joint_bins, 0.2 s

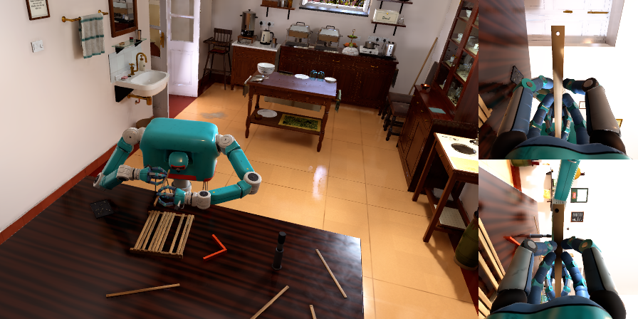R joints 25 30 -20 132 95 -51 12, 331 -27 1031, 1 100 1, 71 -1 70, 13, tips 0 -12 121, 15 0 122, 0 15 122, -14 0 122. L joints 67 45 -62 92 -13 34 -45, 492 -13 1030, -1 -100 1, 71 -1 70, 22, tips 0 18 122, 18 0 122, 0 -18 122, -17 0 122. Torso joints 382. Base. Camera 1917 358 2069, -87 0 -49, -5 100 8

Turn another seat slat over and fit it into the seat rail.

128 128 128 128 128 128 128 1 128 128 128 128 128 128 128 127 127 129 128 126 128 128 128 128 128 128 128 34 128 127 127 127 128 127 128 129 128 130 128 128 128 128 128 128
